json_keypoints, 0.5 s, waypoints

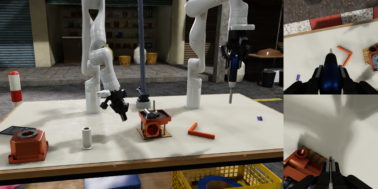R 428 -172 97, 0 33 -95, -79 -58 -20, 2. L 590 300 370, 2 0 -100, -17 -99 0, 32. Camera 1592 -265 513, -96 15 -25, 16 99 0
{"right": {"points": [427.9, -211.3, 210.4, 436.9, -166.0, 99.1, 419.8, -178.4, 94.8]}, "left": {"points": [588.4, 299.5, 490.3, 585.9, 274.1, 370.2, 594.9, 325.3, 370.4]}}

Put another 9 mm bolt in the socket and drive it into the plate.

{"right": {"points": [422.7, -234.6, 224.2, 426.3, -170.3, 122.5, 419.3, -186.8, 113.7]}, "left": {"points": [573.6, 278.4, 489.3, 574.3, 262.9, 369.9, 576.9, 283.1, 369.0]}}
